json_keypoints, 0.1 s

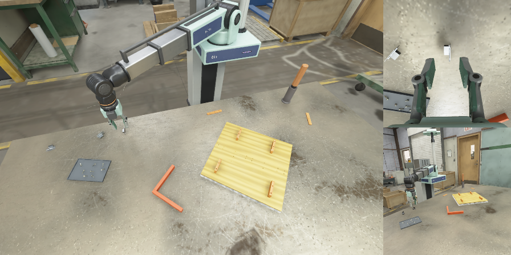R 438 -628 56, -1 0 -100, 0 100 0, 41. Base. Camera 1029 -439 670, -61 16 -77, 26 96 -1
{"arm": {"points": [438.8, -628.4, 176.0, 438.1, -658.1, 55.9, 438.1, -597.6, 56.2]}, "base": [0.0, 0.0, 0.000]}

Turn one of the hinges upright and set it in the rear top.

{"arm": {"points": [438.4, -627.1, 174.5, 438.0, -658.3, 54.6, 438.1, -597.2, 54.3]}}
